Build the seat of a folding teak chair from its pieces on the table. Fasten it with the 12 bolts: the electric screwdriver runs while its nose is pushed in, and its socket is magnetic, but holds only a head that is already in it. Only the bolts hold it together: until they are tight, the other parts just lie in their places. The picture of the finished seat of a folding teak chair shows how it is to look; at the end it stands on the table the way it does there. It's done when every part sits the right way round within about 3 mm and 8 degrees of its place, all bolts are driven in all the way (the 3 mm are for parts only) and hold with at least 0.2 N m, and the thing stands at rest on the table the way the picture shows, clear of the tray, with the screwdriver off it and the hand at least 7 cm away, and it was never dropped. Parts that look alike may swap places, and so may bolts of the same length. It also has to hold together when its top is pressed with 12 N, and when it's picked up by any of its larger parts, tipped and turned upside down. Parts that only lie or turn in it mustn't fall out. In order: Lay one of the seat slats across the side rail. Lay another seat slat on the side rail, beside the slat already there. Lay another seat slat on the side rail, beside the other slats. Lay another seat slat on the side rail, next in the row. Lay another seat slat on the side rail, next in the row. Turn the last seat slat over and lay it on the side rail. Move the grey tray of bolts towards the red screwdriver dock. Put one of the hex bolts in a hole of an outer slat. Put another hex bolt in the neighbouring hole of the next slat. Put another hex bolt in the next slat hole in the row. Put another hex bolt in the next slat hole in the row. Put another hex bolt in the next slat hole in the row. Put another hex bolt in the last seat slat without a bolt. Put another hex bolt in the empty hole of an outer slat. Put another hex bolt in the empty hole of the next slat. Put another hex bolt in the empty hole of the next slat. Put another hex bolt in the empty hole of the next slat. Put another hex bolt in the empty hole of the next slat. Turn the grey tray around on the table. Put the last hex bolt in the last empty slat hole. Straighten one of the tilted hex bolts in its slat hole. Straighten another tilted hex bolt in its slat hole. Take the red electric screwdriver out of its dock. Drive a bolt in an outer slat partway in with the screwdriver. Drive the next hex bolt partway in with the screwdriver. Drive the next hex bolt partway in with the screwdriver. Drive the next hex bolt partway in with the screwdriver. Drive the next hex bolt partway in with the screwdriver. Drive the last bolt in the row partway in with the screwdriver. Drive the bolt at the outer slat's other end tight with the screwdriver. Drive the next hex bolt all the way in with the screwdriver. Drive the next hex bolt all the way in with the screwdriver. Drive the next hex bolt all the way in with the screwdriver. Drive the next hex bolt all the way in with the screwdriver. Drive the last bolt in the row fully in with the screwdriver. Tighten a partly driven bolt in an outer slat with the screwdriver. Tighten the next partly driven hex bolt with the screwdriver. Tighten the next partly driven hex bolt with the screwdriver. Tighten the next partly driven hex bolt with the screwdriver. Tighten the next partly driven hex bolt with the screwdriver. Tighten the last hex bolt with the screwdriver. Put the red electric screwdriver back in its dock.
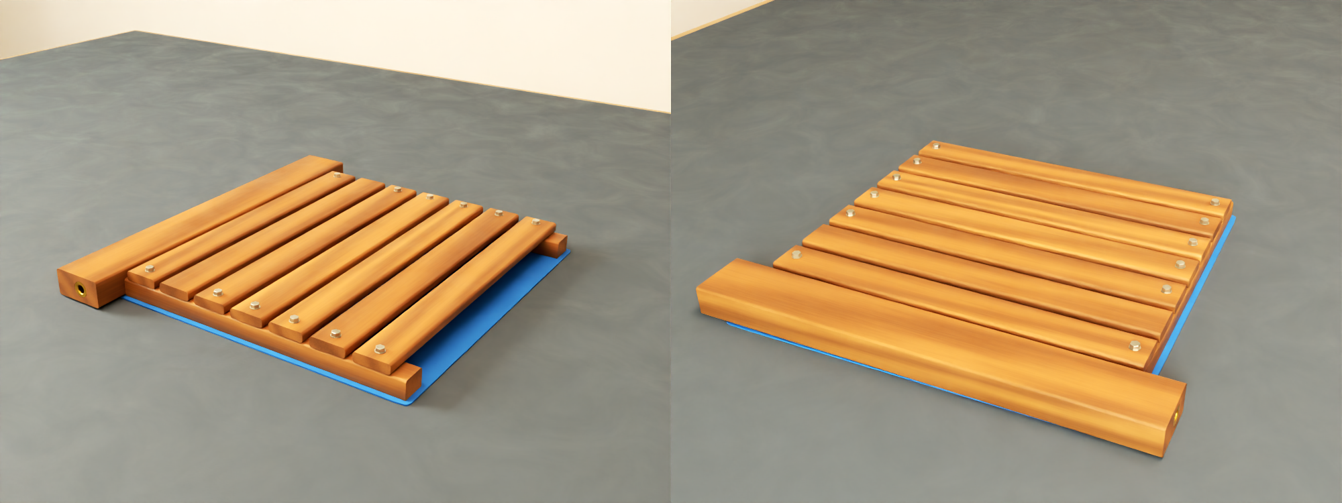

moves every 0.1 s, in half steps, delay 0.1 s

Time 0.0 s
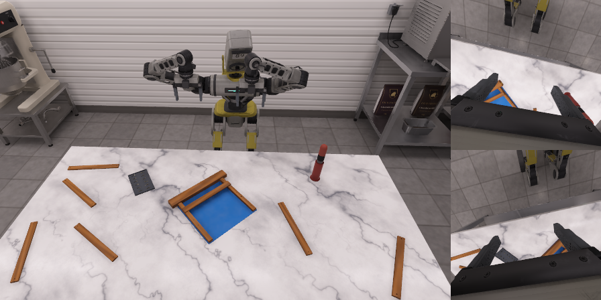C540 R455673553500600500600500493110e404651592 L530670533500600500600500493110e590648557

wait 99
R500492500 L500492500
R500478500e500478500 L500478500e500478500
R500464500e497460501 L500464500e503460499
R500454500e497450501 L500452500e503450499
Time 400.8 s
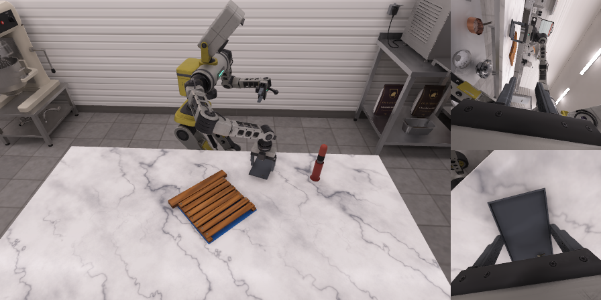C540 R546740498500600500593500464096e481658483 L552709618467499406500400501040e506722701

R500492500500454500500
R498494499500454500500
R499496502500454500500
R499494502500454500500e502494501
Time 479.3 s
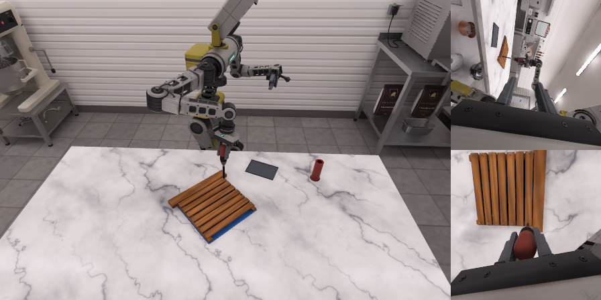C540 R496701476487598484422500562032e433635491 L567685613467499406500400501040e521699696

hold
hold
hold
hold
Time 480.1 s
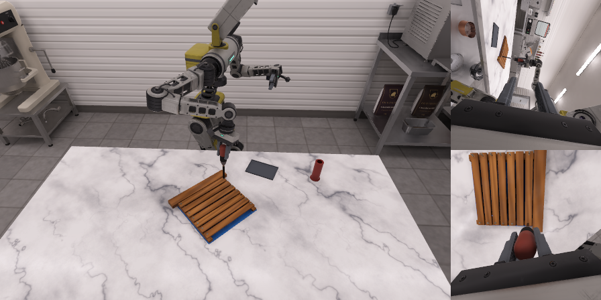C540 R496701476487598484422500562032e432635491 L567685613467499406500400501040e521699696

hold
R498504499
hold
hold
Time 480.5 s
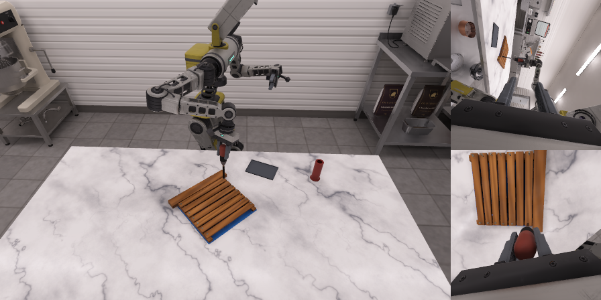C540 R496701476487598484422500562032e432635491 L567685613467499406500400501040e521699696

hold
hold
R498504499
hold
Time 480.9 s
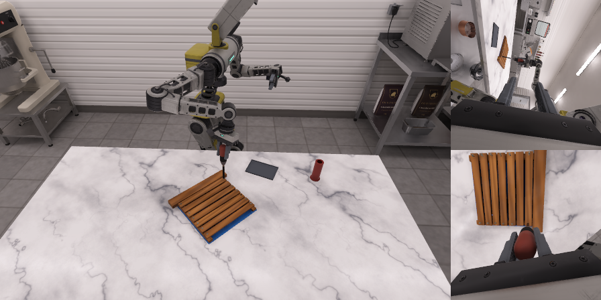C540 R496701476487598484422500562032e432635491 L567685613467499406500400501040e521699696

hold
hold
hold
hold
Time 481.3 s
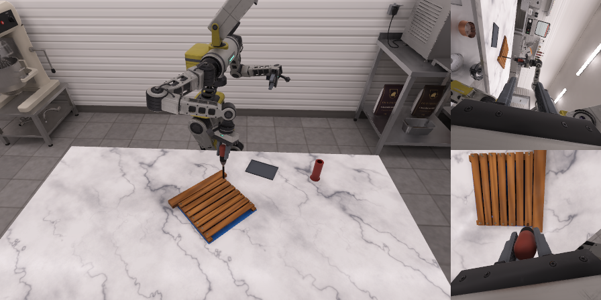C540 R496701476487598484422500562032e432635491 L567685613467499406500400501040e521699696

hold
R497502501
R500502500
R500504500
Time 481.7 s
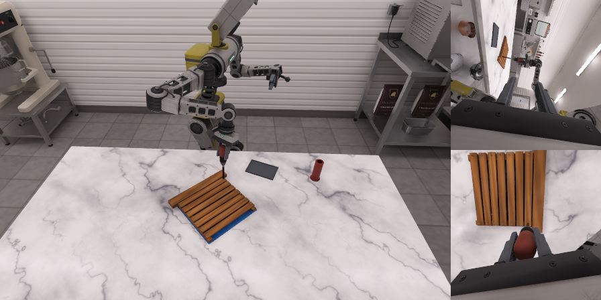C540 R496701476487598484422500562032e432635491 L567685613467499406500400501040e521699696

R500506500
hold
hold
hold
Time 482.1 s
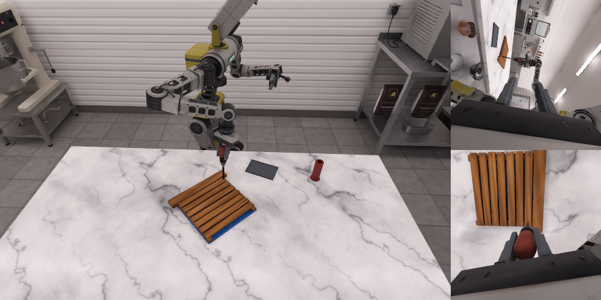C540 R496702476487598484422500562032e432635491 L567685613467499406500400501040e521699696

R500506500
hold
hold
hold
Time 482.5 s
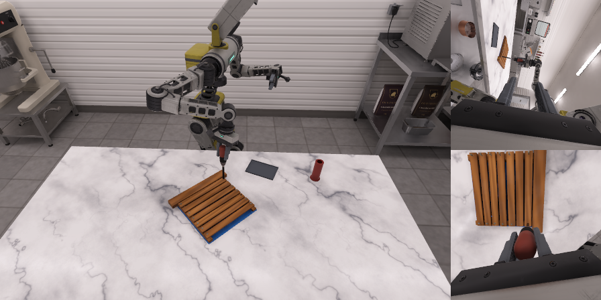C540 R496702476487598484422500562032e432635491 L567685613467499406500400501040e521699696

R498506499
hold
hold
R500506500
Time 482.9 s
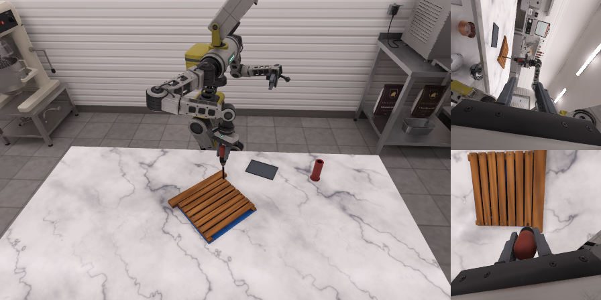C540 R496702476487598484422500562032e432634491 L567685613467499406500400501040e521699696

hold
hold
hold
R500506500
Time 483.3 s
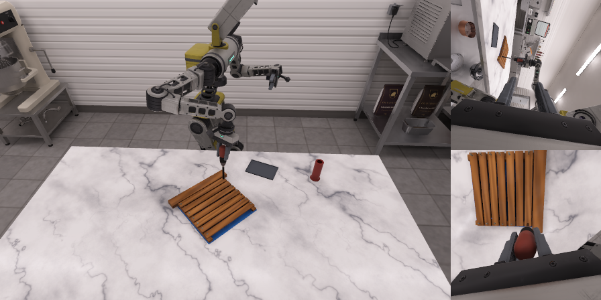C540 R496702476487598484422500562032e432635491 L567685613467499406500400501040e521699696

hold
hold
R498506499
hold
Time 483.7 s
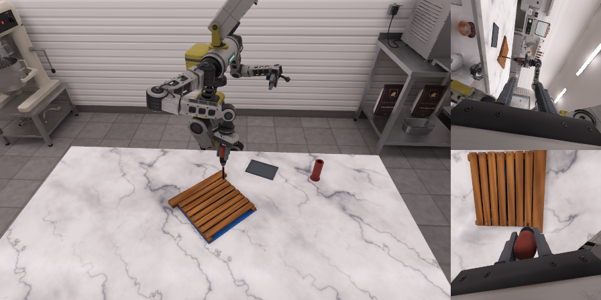C540 R496702476487598484422500562032e432635491 L567685613467499406500400501040e521699696

hold
R500500500
R500486500
R505474493
